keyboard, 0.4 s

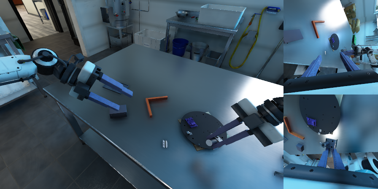R 249 428 233, -57 82 0, 33 23 -92, 20. L -72 342 346, 80 61 0, 61 -80 -1, 80. Base. Head 0 42. Camera 1317, 0 67 74, 100 0 0

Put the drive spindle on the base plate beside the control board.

R> a61 r4 w19 i10 q12 j4 x20 L> d13 f7
